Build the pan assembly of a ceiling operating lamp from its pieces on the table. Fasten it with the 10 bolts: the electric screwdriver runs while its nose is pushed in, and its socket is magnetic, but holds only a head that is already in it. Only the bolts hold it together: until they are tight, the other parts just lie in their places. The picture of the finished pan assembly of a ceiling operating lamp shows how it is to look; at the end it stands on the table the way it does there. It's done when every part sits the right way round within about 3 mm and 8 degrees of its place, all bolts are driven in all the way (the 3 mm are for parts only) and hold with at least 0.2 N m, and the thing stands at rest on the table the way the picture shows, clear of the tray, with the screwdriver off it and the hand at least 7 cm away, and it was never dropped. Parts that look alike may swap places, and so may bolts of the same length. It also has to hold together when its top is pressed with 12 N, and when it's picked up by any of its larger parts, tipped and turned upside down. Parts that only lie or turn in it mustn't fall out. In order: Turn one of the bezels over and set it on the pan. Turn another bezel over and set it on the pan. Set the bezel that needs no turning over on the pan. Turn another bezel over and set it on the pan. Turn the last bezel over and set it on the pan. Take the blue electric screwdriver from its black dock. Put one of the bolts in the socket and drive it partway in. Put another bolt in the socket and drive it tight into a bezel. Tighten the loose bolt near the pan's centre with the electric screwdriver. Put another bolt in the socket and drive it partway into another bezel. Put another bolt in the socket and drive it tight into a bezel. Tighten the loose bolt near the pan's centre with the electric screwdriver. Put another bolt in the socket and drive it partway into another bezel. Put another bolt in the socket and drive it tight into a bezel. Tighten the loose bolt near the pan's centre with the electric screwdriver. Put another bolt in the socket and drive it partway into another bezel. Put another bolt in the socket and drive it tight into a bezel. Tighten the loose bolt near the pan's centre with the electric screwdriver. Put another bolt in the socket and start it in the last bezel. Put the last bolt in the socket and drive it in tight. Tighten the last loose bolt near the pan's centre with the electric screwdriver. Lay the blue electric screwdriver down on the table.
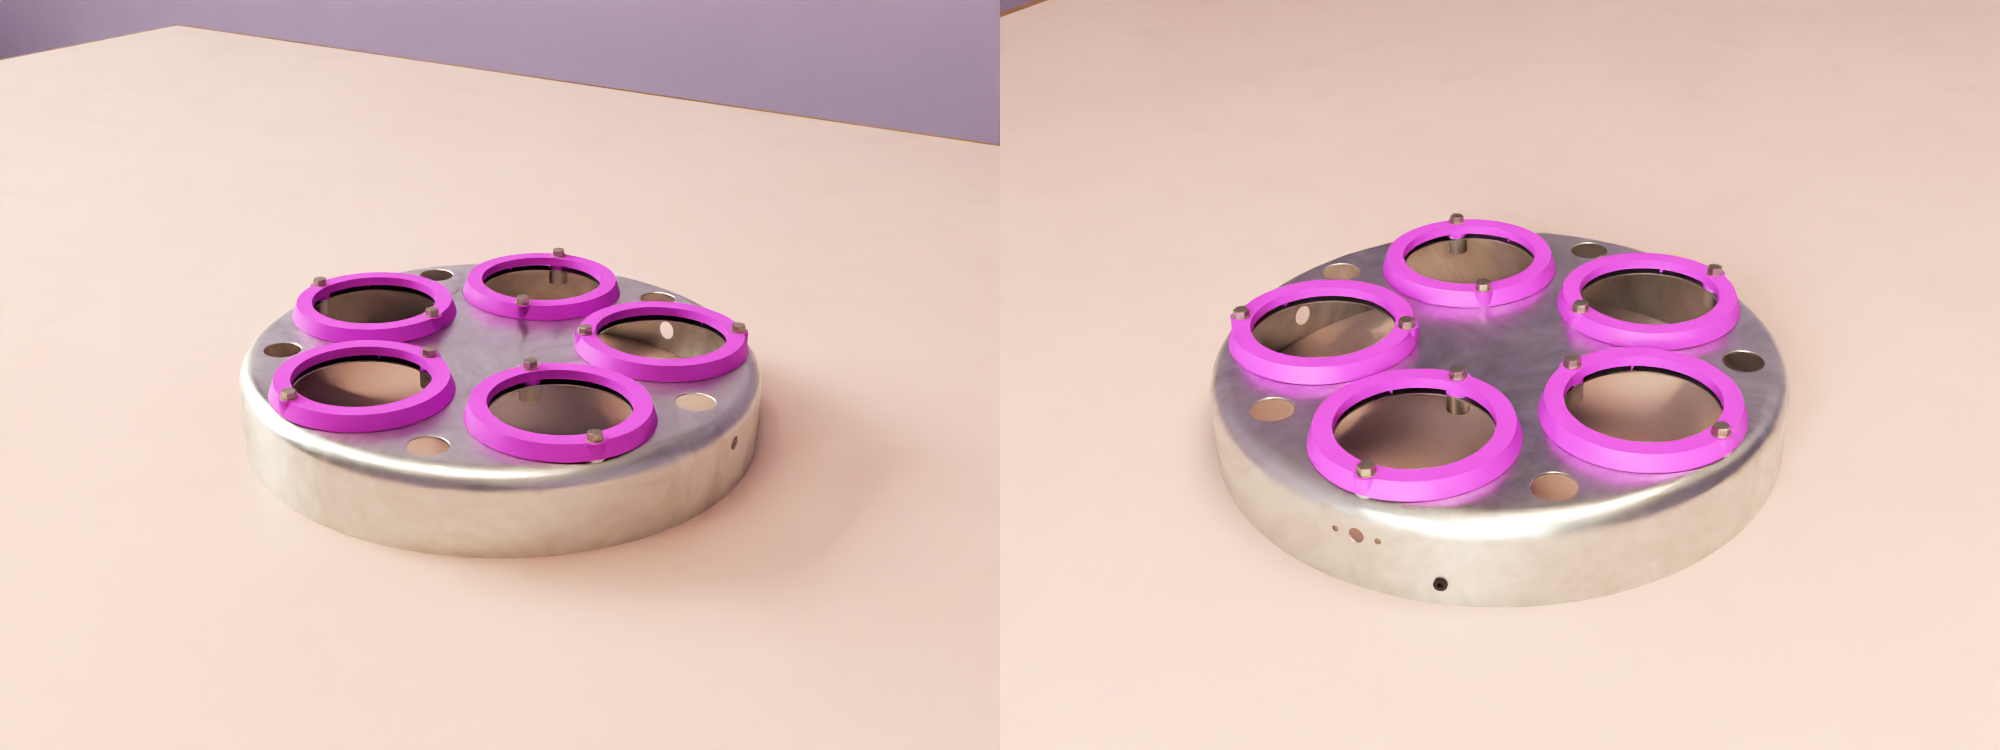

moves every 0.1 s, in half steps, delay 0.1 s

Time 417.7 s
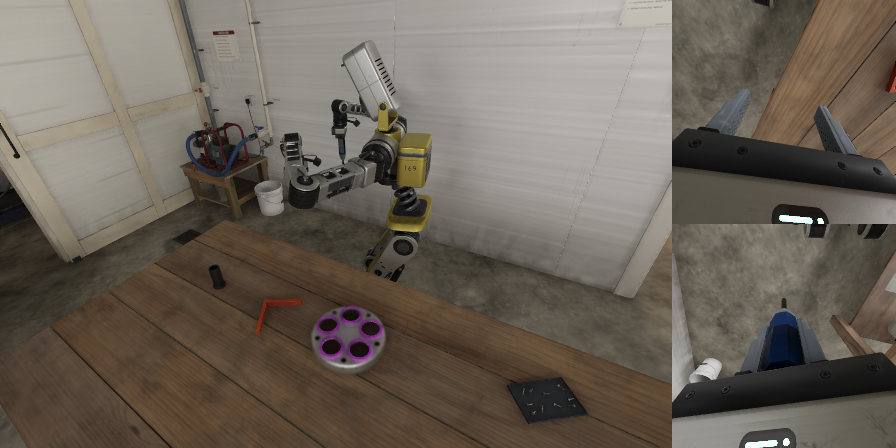C533 R504650655500600500490500401033e561616697 L462650538500600500465500406082e478610467

B444500499
R502498499 B439500499
R502498499 B435500500
B431500500
B429500499
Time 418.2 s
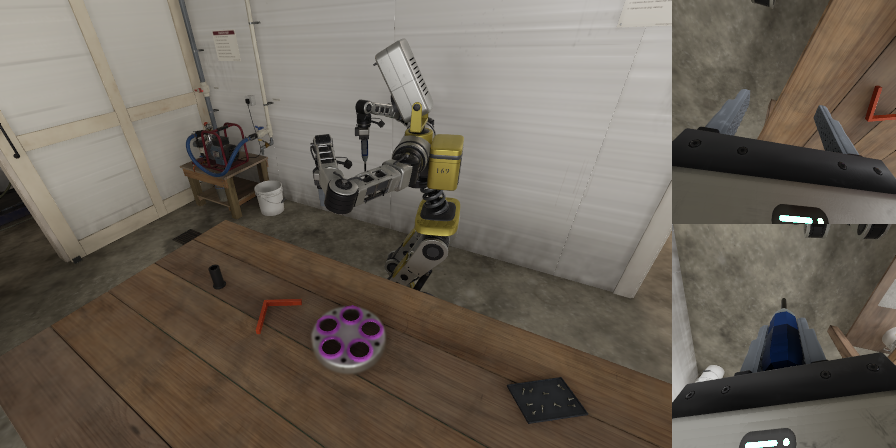C533 R535650644500600500489500401033e592616685 L492650527500600500465500406082e509610456

B428500499
B428500500
B428500500
B429500499
B431500499
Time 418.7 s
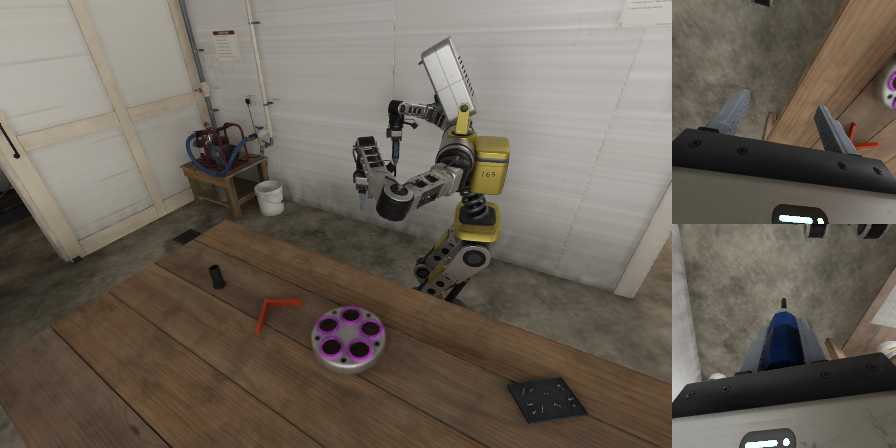C533 R571650630500600500489500401033e629616672 L528650513500600500465500406082e545610443

B434500500
B438500500
B442500499
B447500499
B453500500
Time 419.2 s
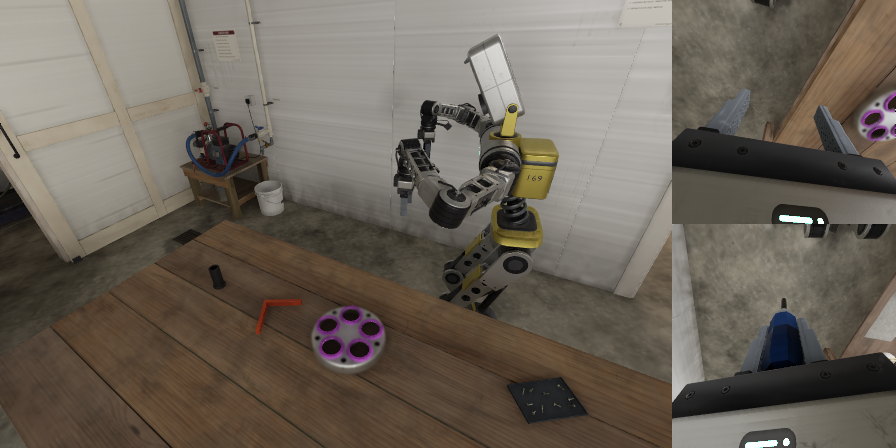C533 R603650619500600500489500401033e659616661 L560650502500600500465500406082e576610432

B460500500
B467500500
B474500500
B481500500
B489500500
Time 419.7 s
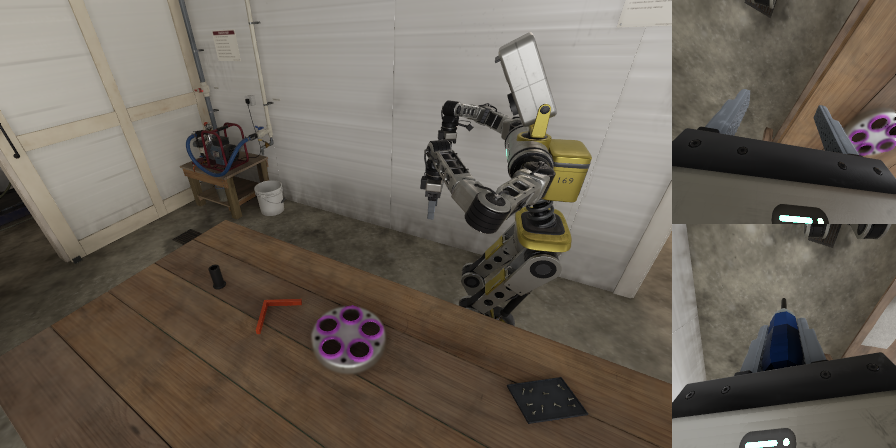C533 R621650612500600500489500401033e675616655 L577650496500600500465500406082e591610426

B497500501
R494498499500498500500 L499500496 B503500505
R489498495500496500500 L501500490500498500500 B507500513
R486498490500494500500 L505500482500494500500 B511500521
R481498486500494500500 L507500478500492500500 B515501529
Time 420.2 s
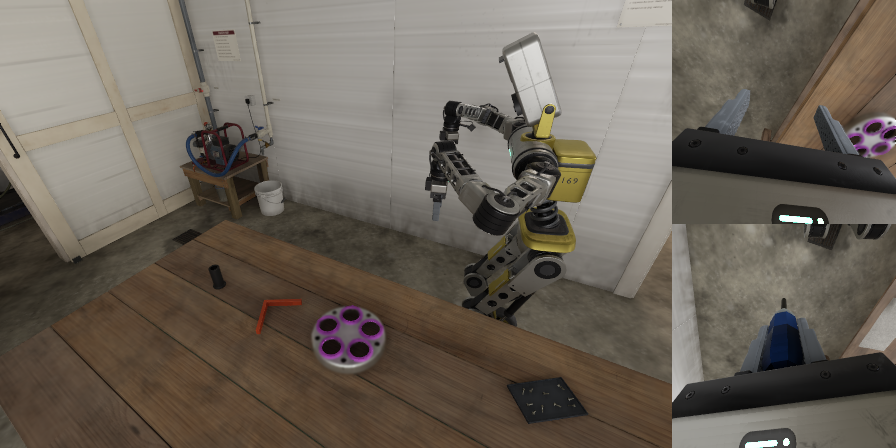C533 R617650610500600500493500400033e667617655 L578650492500600500468500405082e595610422

R478498485500494500500 L507500478500492500500 B518501537
R477498484500494500500 L508502476500494500500 B521501544
R482498483500494500500 L512500478500494500500 B525501550
R484498487500494500500 L511500481500494500500 B528501556
R484498487500494500500 L510500482499494498500 B531502562
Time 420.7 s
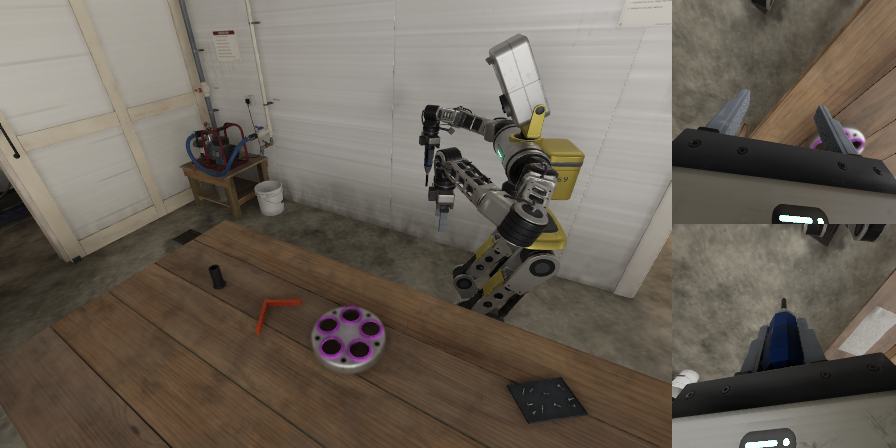C533 R589650598500600500515500401033e626617652 L577650474499600500490500400082e608611409

R487498484500494500500 L511500483499494498500 B534502568
R489498483501494502500e485492491 L512500485500494500500 B536502572
R491498487501494502500 L511502488 B538503576
R492496488500496500500 L511502491500496500500 B539503579
R494498487500496500500 L509502492502496499500 B541503582
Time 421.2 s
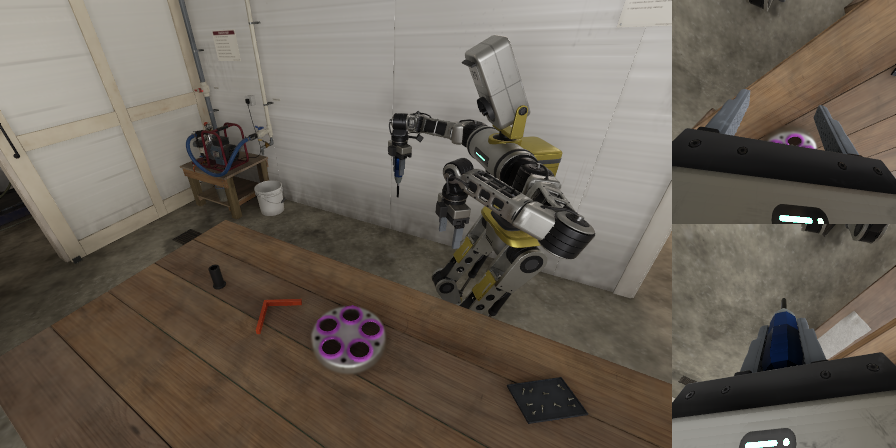C533 R552650573499600500545500411033e571616634 L579650451500600500521500402082e628611398

R496498491 L508500495 B542503584
R498498494500498500500 L508500497500498500500 B542504585
R498498494 L505500497 B542504585
B542503584
R500498500 B541503583
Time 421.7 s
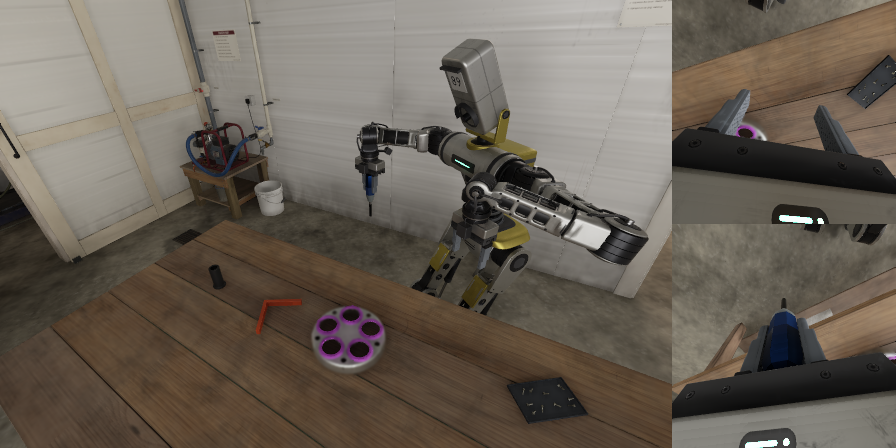C533 R521650533500600500572500431033e519616598 L586650427500600500552500415082e650612393

R501498504 L498500501 B540503581
R503496505 L498500501 B539503578
R502498506500502500500 L494500502500502500500 B538502575
R499498510500504500500 L491500501 B535502571
R499498510 L488500500500504500500 B533502566
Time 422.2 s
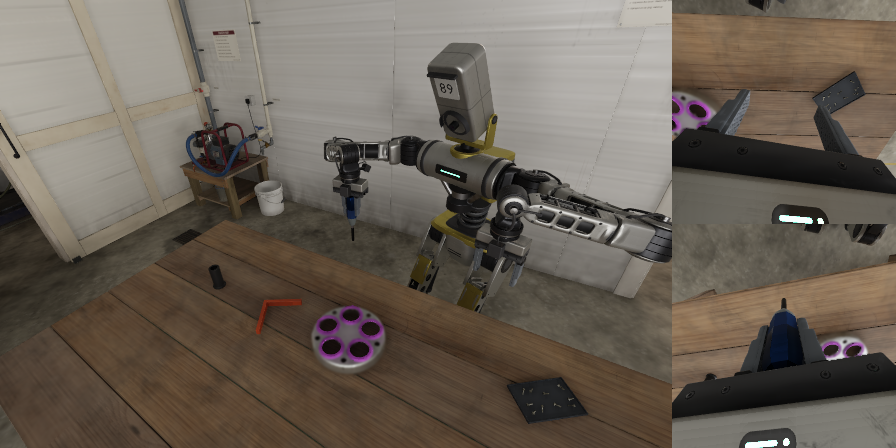C533 R504650493500600500588500453033e485616556 L596650410500600500574500433082e666611395

R500496512498504501500 L488500500500504500500 B530502561
R498498516500506500500 L486500500500504500500 B528501555
R496498519500506500500 L484500501500504500500 B524501549
R494496520500504500500 L483500499500506500500 B521501542
R496496519500506500500 L482500498500506500500 B517501535
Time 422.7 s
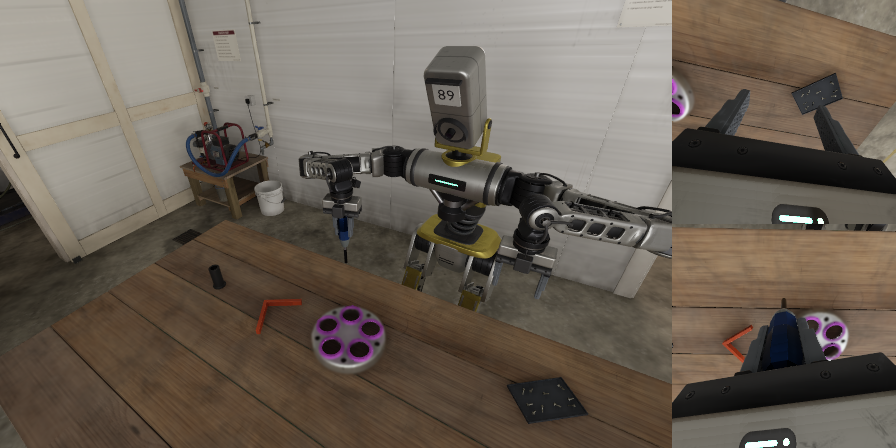C533 R498650465500600500595500469033e469616526 L603650398500600500585500447082e674611396

R494498520500506500500 L479500497500506500500 B513500527
R492498524500506500500 L476500499500508500500 B509500519
R490498525500508500500 L476498499500508500500 B506500511
R492498524500508500500 L475498498500508500500
R493498522500506500500 L477500498500506500500
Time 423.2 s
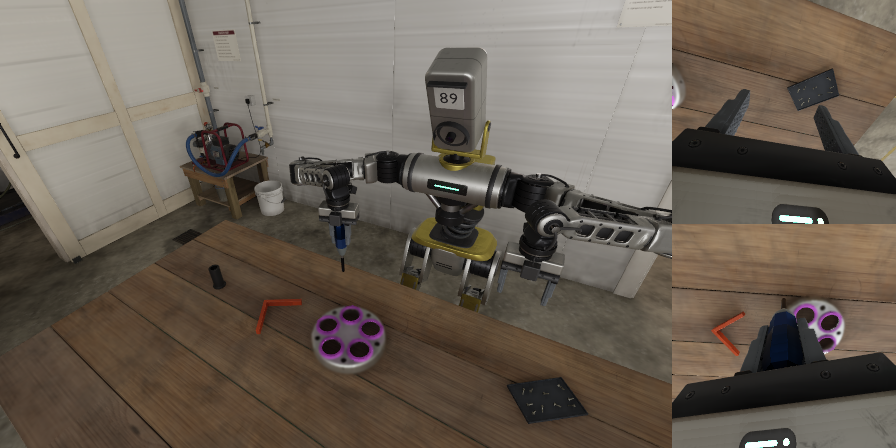C533 R496650459500600500595500470033e465616521 L602650394500600500585500448082e672610393

R495496518500504500500 L483500499498504501500
R497496509
R499498503500502500500 L497500499500502500500
R499498503
hold
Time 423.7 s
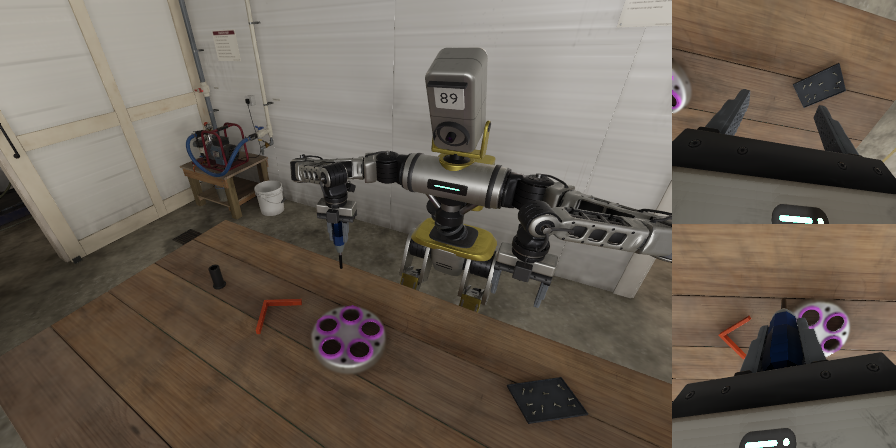C533 R495650462500600500594500467033e465616525 L599650394500600500583500445082e669610391

R500498500 L500500500
hold
hold
hold
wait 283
L500500500500500500492
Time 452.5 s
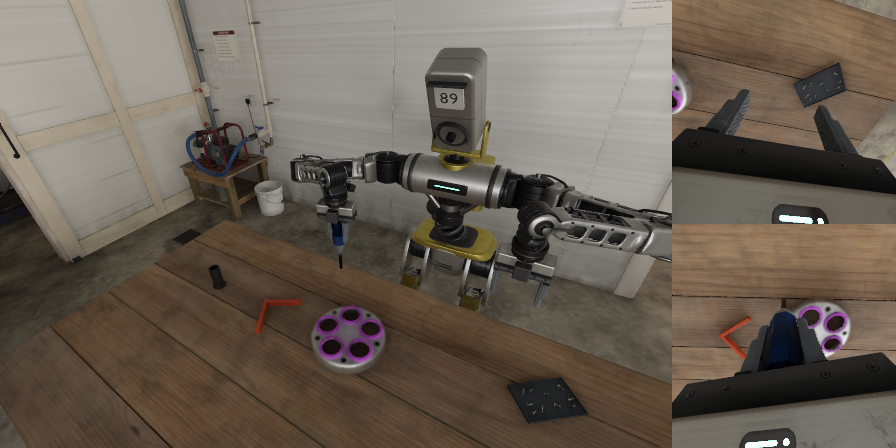C533 R495650462500600500594500467033e465616525 L599650394500600500583500445082e669610391

L502512496
L507528488500502500483
L510552479500504500500
L512572471500504500482
L514586467500506500500
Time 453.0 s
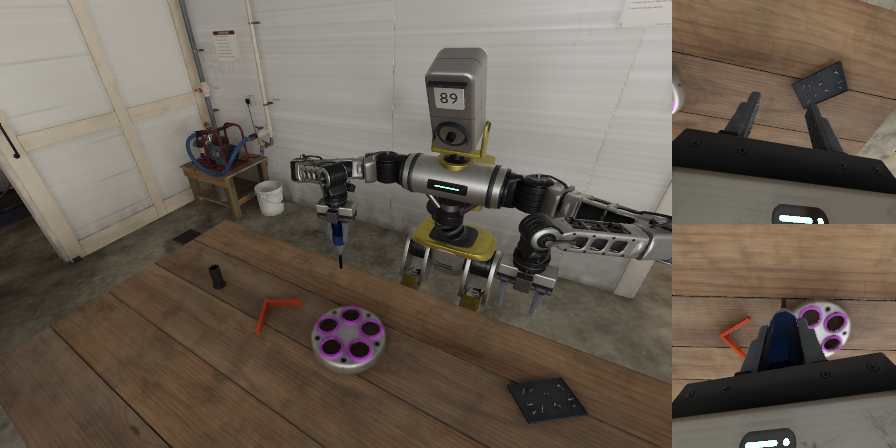C533 R495650462500600500594500467033e465616525 L601660390500600500582500443040e672614392

L515588464498506501484
L515590464498506501500
L516590463500506500489
L516592463
L514590462498504501497
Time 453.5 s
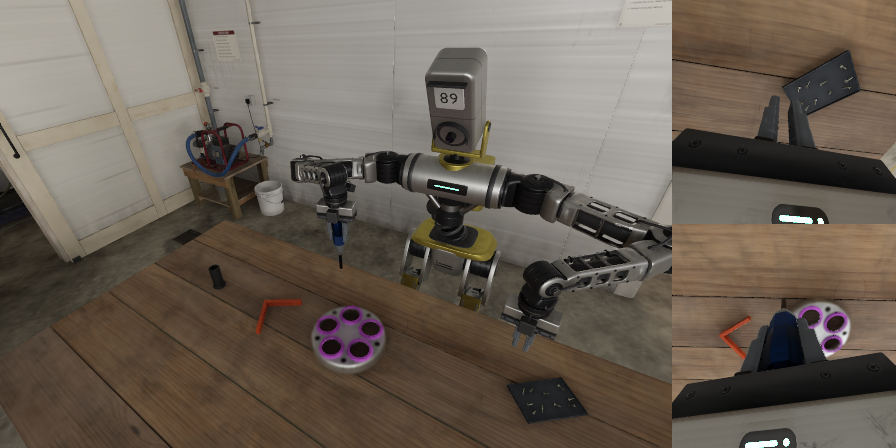C533 R495650462500600500594500467033e465616525 L605685380500600501579500439013e674621394

L511586462e492516496
L511580462498502501500
L510564467
L509546477
L506526487500500500500
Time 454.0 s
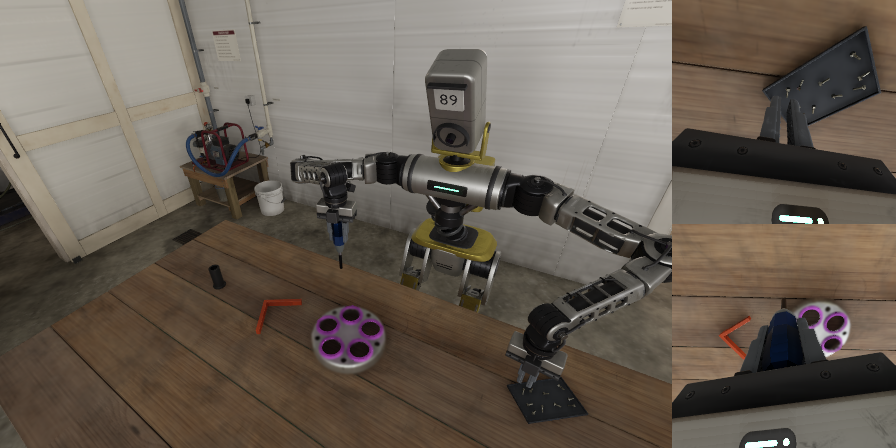C533 R495650462500600500594500467033e465617524 L607704371500600500578500437010e672625393

L501510494
L499502498
hold
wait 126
L500502500
L499514498500502500500
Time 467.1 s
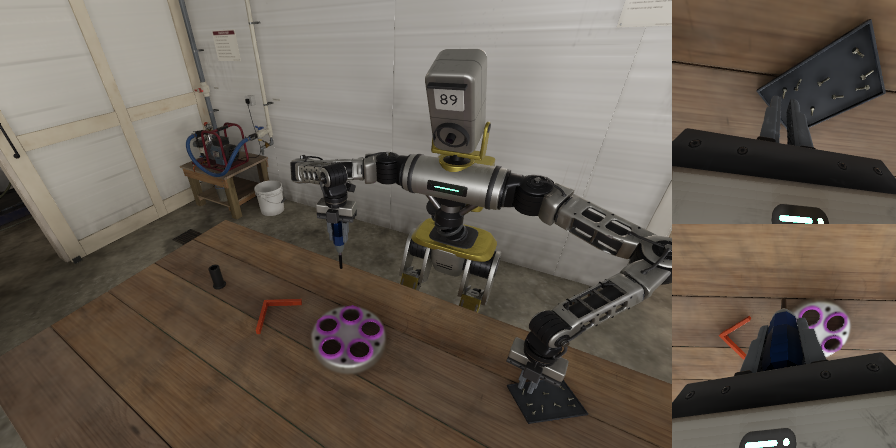C533 R495650462500600500594500467033e465617524 L607705370500600500578500437010e671626393

L498526497500506500500
L496526498
L499518498
L500512500
L500508500
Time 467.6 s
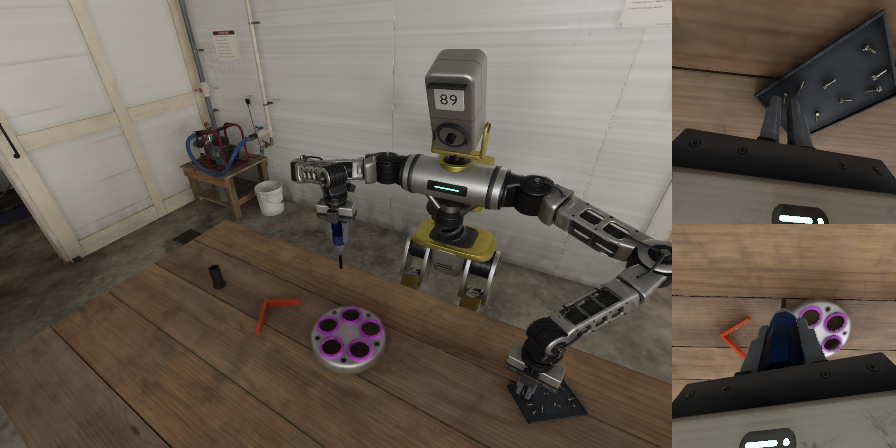C533 R495650462500600500594500467033e465617524 L607711370500600500576500435010e670628392

L499506503
L501506502
L500506500
L500504500
L500504500
hold
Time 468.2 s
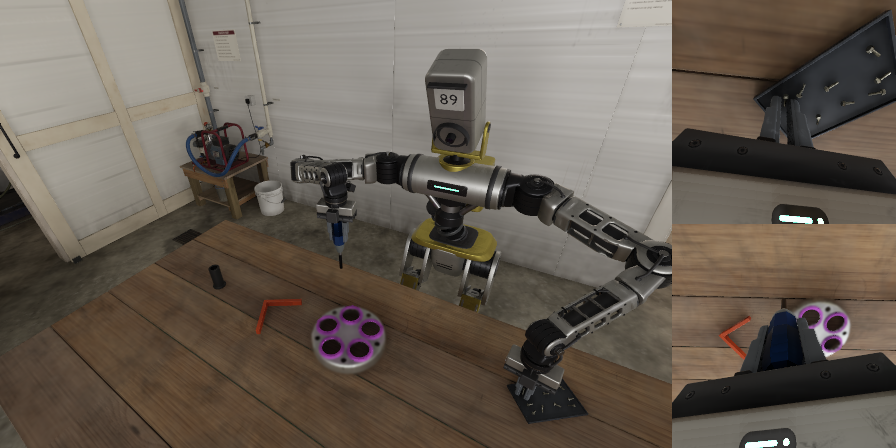C533 R495650462500600500594500467033e465616524 L607712370500600500576500435010e669628392

hold
hold
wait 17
L500504500500500500490
hold
hold
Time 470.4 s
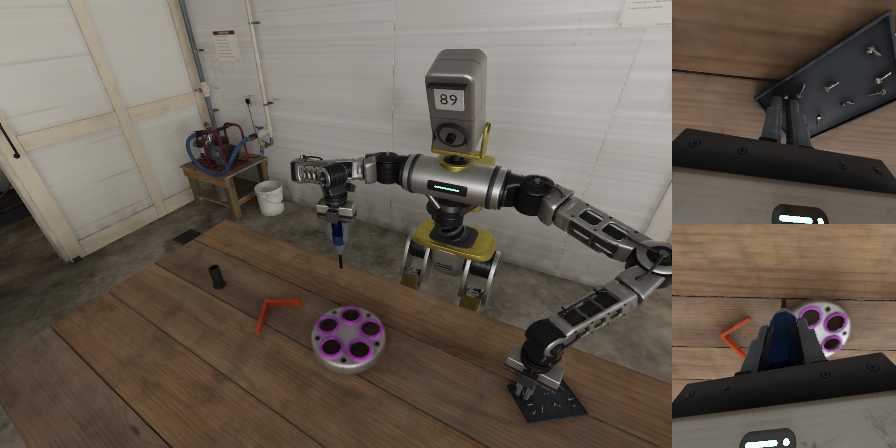C533 R495650462500600500594500467033e465617524 L607712370500600500576500435002e669628392

hold
hold
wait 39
L500498500
L500480500
L491458504503494505500
